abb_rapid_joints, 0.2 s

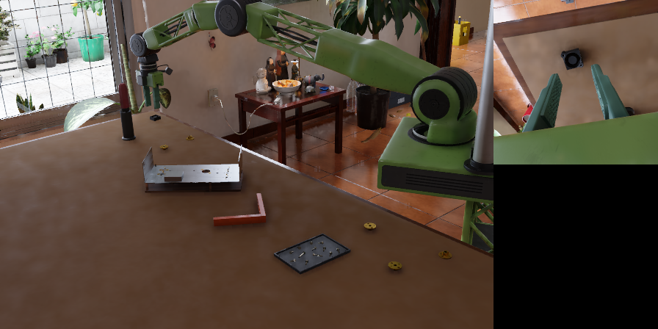R joints 13 71 41 0 68 -82, 1141 -256 54, 0 1 -100, -93 37 1, 46. Torso joints 632. Base. Camera -79 1590 725, 38 -84 -39, -92 -40 -4
MoveAbsJ [13.4,71.5,40.8,0.4,68.0,-81.8], vmax, fine, tool0;
g_MoveTo 45.8;
Set_torso [631.7];
Set_base [0.0,0.0,0.0];

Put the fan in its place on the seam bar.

MoveAbsJ [13.5,72.4,40.9,-0.2,66.8,-82.1], vmax, fine, tool0;
Set_base [-0.1,0.1,0.0];
